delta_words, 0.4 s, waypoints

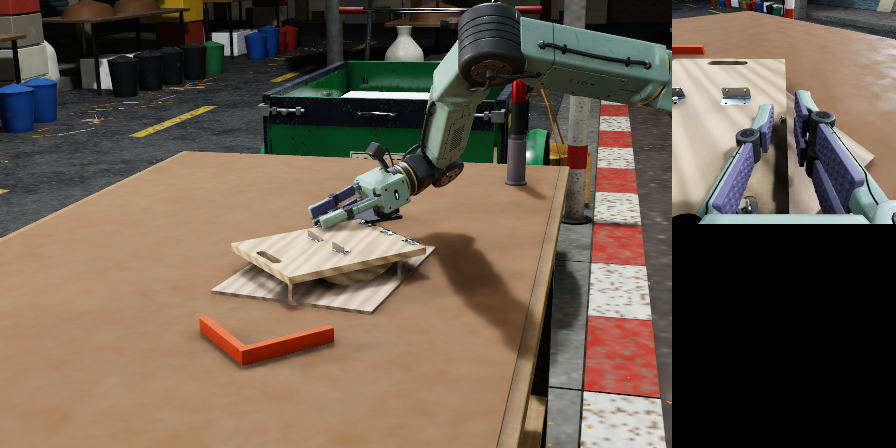R -26 427 1502, -83 26 -50, -52 0 86, 19. Base. Camera 483, -1 28 96, 100 2 0

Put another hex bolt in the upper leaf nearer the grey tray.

R close 19 B500500500
